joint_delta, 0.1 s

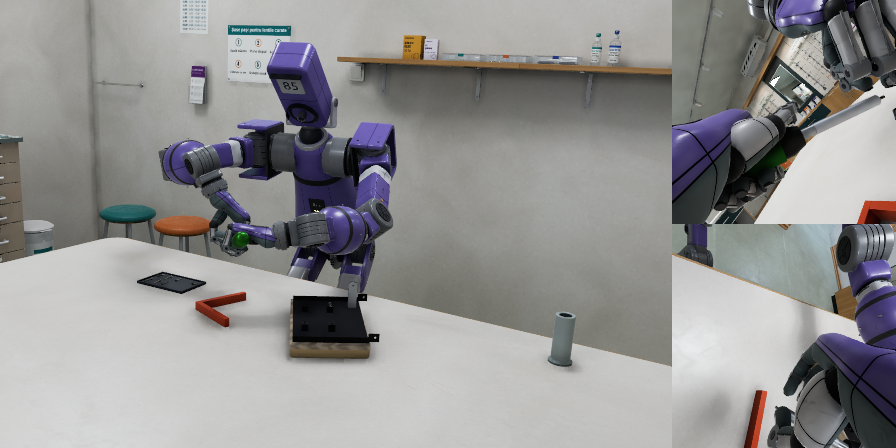R joints 120 25 -77 75 102 -77 -83, 606 -21 880, 41 0 -91, -52 82 -24, 6, tips 17 32 106, 18 62 108, 7 43 74, -10 40 66. L joints 97 17 -37 49 109 -56 -82, 729 26 887, 40 -55 -74, -13 76 -64, 0, tips 65 -95 79, 21 -30 71, 5 -28 60, -11 -25 55. Torso joints 291. Base. Camera 2004 725 1324, -92 -31 -23, -33 94 4

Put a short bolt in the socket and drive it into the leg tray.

R500509502502503497515501t500500500i500501500m500500500 L510499501489501492499500t500500501i500499495m500496498r499496495
